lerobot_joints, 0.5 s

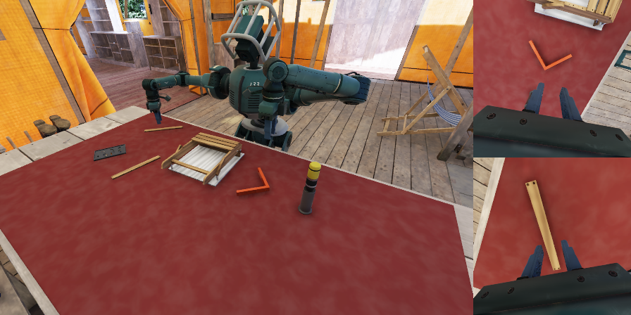R joints 123 101 -115 115 -92 99 -119, 309 -478 68, -1 1 -100, 72 69 0, 36. L joints 129 60 -103 106 -65 105 -38, 397 288 243, 0 -1 -100, -99 -10 0, 32. Torso joints 245. Base. Camera 996 572 598, -67 -48 -57, -57 82 -2
{"right_j1.pos": 122.5, "right_j2.pos": 101.0, "right_j3.pos": -115.1, "right_j4.pos": 114.8, "right_j5.pos": -91.8, "right_j6.pos": 99.0, "right_j7.pos": -119.0, "right_grip.pos": 33, "left_j1.pos": 128.9, "left_j2.pos": 59.9, "left_j3.pos": -102.9, "left_j4.pos": 105.6, "left_j5.pos": -65.3, "left_j6.pos": 105.1, "left_j7.pos": -37.5, "left_grip.pos": 29, "t1.pos": 245.3, "forward.pos": 0.0, "left.pos": 0.0, "turn_left.pos": 0.0}

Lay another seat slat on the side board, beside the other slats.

{"right_j1.pos": 124.8, "right_j2.pos": 102.5, "right_j3.pos": -117.4, "right_j4.pos": 112.9, "right_j5.pos": -93.9, "right_j6.pos": 99.1, "right_j7.pos": -123.3, "right_grip.pos": 33, "left_j1.pos": 130.2, "left_j2.pos": 59.7, "left_j3.pos": -104.7, "left_j4.pos": 105.7, "left_j5.pos": -64.9, "left_j6.pos": 104.4, "left_j7.pos": -37.8, "left_grip.pos": 29, "t1.pos": 246.3, "forward.pos": 0.0, "left.pos": -0.2, "turn_left.pos": 0.0}
